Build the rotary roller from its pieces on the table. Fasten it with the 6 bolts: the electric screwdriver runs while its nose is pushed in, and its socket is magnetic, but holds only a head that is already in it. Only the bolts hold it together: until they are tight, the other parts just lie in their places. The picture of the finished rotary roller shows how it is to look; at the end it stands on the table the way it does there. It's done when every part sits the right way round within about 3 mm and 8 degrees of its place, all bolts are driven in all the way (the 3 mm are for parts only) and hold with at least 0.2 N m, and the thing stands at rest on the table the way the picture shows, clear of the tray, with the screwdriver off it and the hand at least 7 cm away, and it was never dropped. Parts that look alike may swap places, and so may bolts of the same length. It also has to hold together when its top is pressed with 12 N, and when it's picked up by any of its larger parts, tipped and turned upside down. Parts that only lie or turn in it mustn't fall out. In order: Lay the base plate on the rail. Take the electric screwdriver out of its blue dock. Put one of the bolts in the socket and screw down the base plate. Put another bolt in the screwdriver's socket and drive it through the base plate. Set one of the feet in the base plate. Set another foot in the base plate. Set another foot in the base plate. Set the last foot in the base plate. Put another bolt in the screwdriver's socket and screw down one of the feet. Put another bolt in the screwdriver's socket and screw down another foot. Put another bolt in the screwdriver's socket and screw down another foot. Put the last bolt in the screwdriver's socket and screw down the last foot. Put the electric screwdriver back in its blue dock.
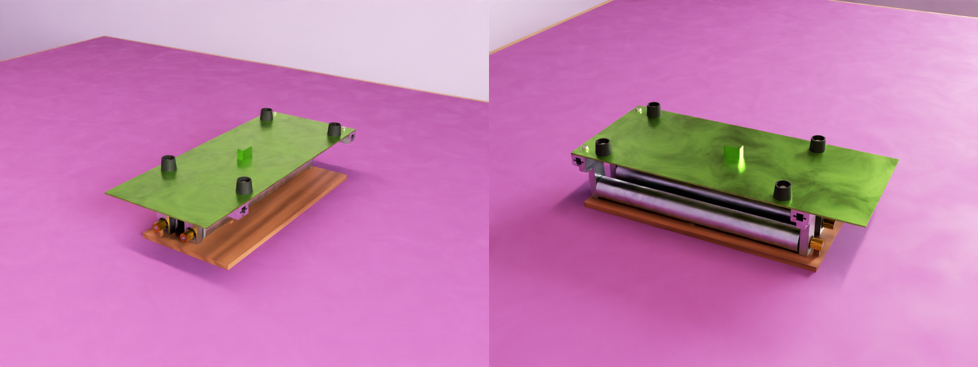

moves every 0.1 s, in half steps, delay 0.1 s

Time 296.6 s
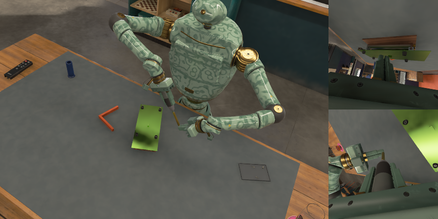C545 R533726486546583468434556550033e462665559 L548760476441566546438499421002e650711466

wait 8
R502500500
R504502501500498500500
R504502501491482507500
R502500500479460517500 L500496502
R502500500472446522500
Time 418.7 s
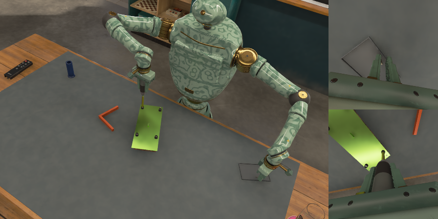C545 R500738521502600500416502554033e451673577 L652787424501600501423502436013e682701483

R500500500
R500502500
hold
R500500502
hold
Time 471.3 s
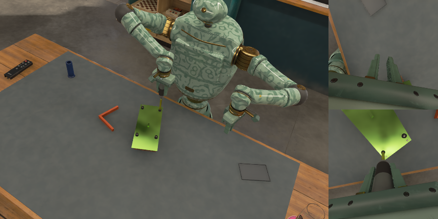C545 R525739518502600501416501554033e471652558 L599729449500600502426501433018e666685471

R500506502
R500506500
hold
hold
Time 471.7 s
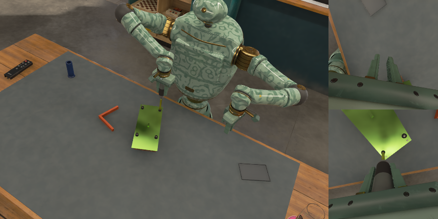C545 R525740518502600501416501554033e470652558 L599729449500600502426501433018e666685471

R500508502
hold
hold
hold
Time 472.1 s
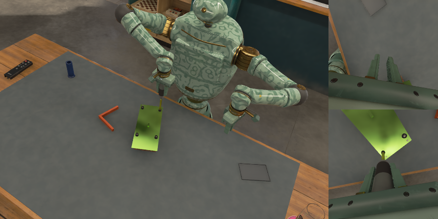C545 R525740518502600501416502554033e470652558 L599729449500600502426501433018e666685471

hold
hold
hold
R502506500
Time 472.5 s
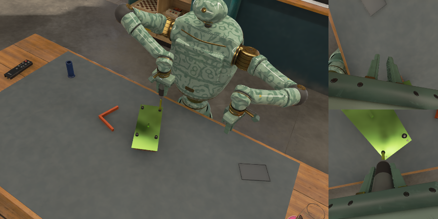C545 R525740518502600501416502554033e470652558 L599729449500600502426501433018e666685471

hold
R500508500
R500506502
R500506502
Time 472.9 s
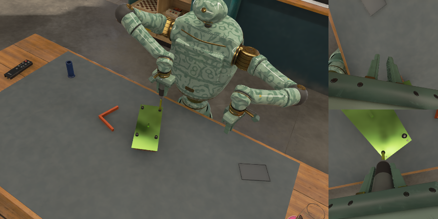C545 R525740518502600501416501554033e471652557 L599729449500600502426501433018e666685471

hold
hold
R500508500
hold
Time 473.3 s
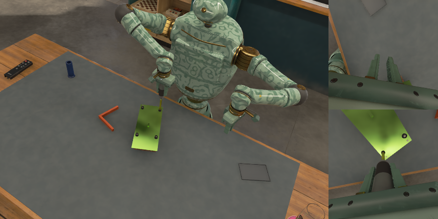C545 R525740518502600501416501554033e470652558 L599729449500600502426501433018e666685471

hold
hold
hold
hold
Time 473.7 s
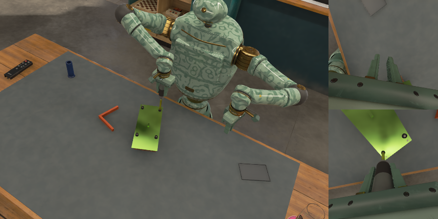C545 R525740518502600501416501554033e470652557 L599729449500600502426501433018e666685471

hold
hold
hold
hold
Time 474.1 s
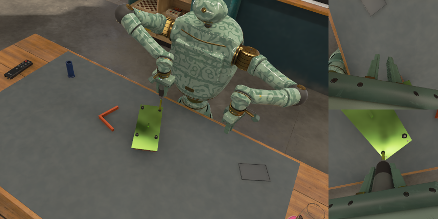C545 R525741518502600501416501554033e470652557 L599729449500600502426501433018e666685471

R502506502
hold
R500508502
hold
